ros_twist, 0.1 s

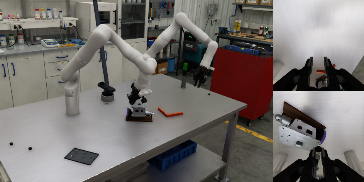R 396 -71 149, -50 5 -87, -9 -100 0, 14. L 438 537 153, -8 -33 -94, 99 -13 -3, 31. Camera 1560 -1043 804, -71 61 -36, 64 77 4

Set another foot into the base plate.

right_twist: {linear: {x: -0.002, y: 0.004, z: -0.007}, angular: {x: 0.00, y: 0.00, z: 0.00}}
right_gripper: {position: 0.000}
left_twist: {linear: {x: -0.021, y: 0.225, z: -0.053}, angular: {x: 0.35, y: -0.08, z: 0.22}}
left_gripper: {position: 0.031}
